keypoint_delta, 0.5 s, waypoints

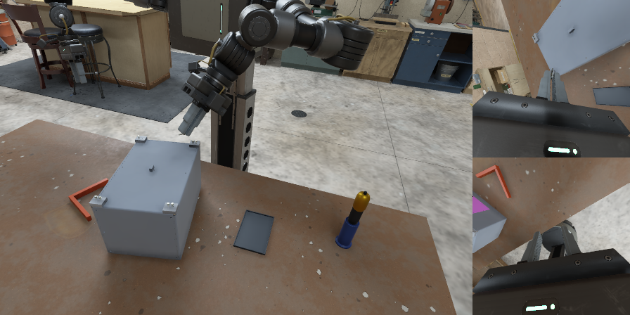R -567 394 1005, 13 97 -20, -73 23 64, 39. L -104 335 572, -53 77 -37, 63 64 44, 6. Base. Camera 678, 3 58 81, 100 -5 0

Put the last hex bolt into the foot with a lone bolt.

R499500500503498500503499500 L408511555476480493478490524 B500500500
